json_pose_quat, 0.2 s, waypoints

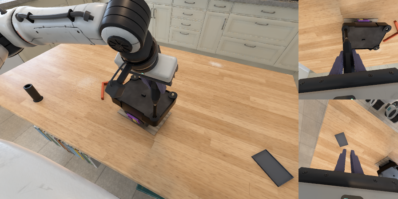R 406 -288 288, 24 9 -97, -34 94 0, 16. L 455 151 274, 50 -1 -86, 3 100 0, 28. Base. Head 25 47. Camera 142 33 574, 62 29 -73, 42 -91 0
{"right": {"position": [0.406, -0.288, 0.288], "rotation": [0.126, -0.174, 0.976, 0.022], "gripper": 0.016}, "left": {"position": [0.455, 0.151, 0.274], "rotation": [0.261, 0.014, 0.965, -0.003], "gripper": 0.028}, "base": [0.000, 0.000, 0.000], "head": [0.435, 0.821]}

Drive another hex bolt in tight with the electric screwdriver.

{"right": {"position": [0.406, -0.288, 0.289]}, "left": {"position": [0.456, 0.151, 0.269], "gripper": 0.018}}
